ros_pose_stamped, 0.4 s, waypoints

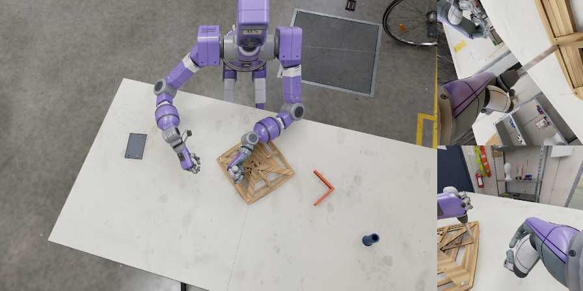R 581 -242 84, 0 57 -82, 100 0 0, 0, tips 18 36 107, 18 58 108, 7 43 74, -10 40 66. L 694 -46 153, 96 26 -6, -26 97 4, 0, tips 35 -64 102, 20 -39 67, 6 -38 66, -10 -35 60. Base. Camera 1170 -88 1689, -40 -4 -92, -1 100 -3
right_pose: {position: {x: 0.5806, y: -0.2424, z: 0.0841}, orientation: {x: -0.674, y: -0.675, z: -0.213, w: 0.212}}
right_gripper: {position: 0.0000}
right_thumb: {thumb_x: 0.0177, thumb_y: 0.0360, thumb_z: 0.1066}
right_index: {index_x: 0.0184, index_y: 0.0576, index_z: 0.1078}
right_middle: {middle_x: 0.0065, middle_y: 0.0433, middle_z: 0.0737}
right_ring: {ring_x: -0.0099, ring_y: 0.0400, ring_z: 0.0661}
left_pose: {position: {x: 0.6941, y: -0.0464, z: 0.1533}, orientation: {x: -0.082, y: 0.723, z: 0.104, w: 0.678}}
left_gripper: {position: 0.0000}
left_thumb: {thumb_x: 0.0350, thumb_y: -0.0643, thumb_z: 0.1022}
left_index: {index_x: 0.0202, index_y: -0.0385, index_z: 0.0665}
left_middle: {middle_x: 0.0057, middle_y: -0.0377, middle_z: 0.0663}
left_ring: {ring_x: -0.0098, ring_y: -0.0351, ring_z: 0.0602}
base: {forward: 0.0000, left: 0.0000, turn_left: 0.000}

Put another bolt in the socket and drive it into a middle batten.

right_pose: {position: {x: 0.5807, y: -0.2424, z: 0.0840}, orientation: {x: -0.674, y: -0.675, z: -0.213, w: 0.213}}
right_thumb: {thumb_x: 0.0177, thumb_y: 0.0360, thumb_z: 0.1067}
right_index: {index_x: 0.0182, index_y: 0.0574, index_z: 0.1076}
right_middle: {middle_x: 0.0065, middle_y: 0.0432, middle_z: 0.0734}
right_ring: {ring_x: -0.0099, ring_y: 0.0400, ring_z: 0.0654}
left_pose: {position: {x: 0.6941, y: -0.0468, z: 0.1529}, orientation: {x: -0.081, y: 0.722, z: 0.104, w: 0.679}}
left_thumb: {thumb_x: 0.0340, thumb_y: -0.0643, thumb_z: 0.1023}
left_index: {index_x: 0.0211, index_y: -0.0465, index_z: 0.0566}
left_middle: {middle_x: 0.0049, middle_y: -0.0457, middle_z: 0.0593}
left_ring: {ring_x: -0.0106, ring_y: -0.0426, ring_z: 0.0537}
base: {forward: 0.0001, left: 0.0001, turn_left: 0.000}
